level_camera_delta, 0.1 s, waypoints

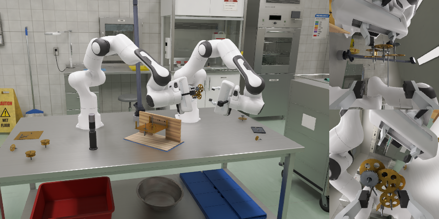R 170 355 1671, 87 -6 49, 21 95 -25, 46. L 281 363 1674, -93 -21 31, 15 -97 -20, 60. Camera 663, 0 26 96, 100 -2 0

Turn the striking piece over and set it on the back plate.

R481494505489488512490 L507507510497499479500
